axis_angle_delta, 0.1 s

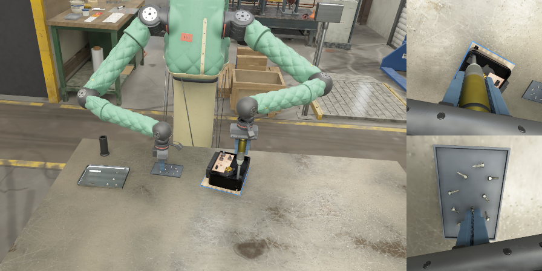R 648 -104 15, 0 0 -100, 98 18 0, 2. L 758 254 216, 0 0 -100, 0 -100 0, 34. Base. Camera 2036 102 1041, -86 -1 -51, -4 100 5

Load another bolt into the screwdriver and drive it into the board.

right position: 0.0 0.0 -0.1; rotation: 0.81 -0.54 0.22 0.2; gripper: 0.0
left position: -0.1 0.0 0.0; rotation: -0.21 0.95 -0.25 0.2; gripper: 0.1
base: 0.0 0.0 0.0
